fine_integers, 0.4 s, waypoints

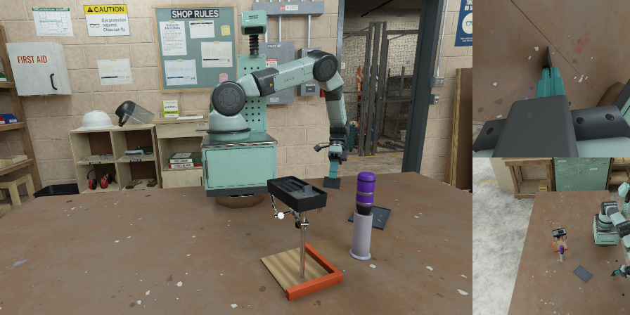R -58 402 43, 48 -32 -82, 68 -45 58, 1. Camera 917 -73 391, -97 7 -24, 8 100 -4
-5821,40206,4272,22689,12120,3818,62

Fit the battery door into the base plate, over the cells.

-1306,37899,5577,25867,13834,1594,22
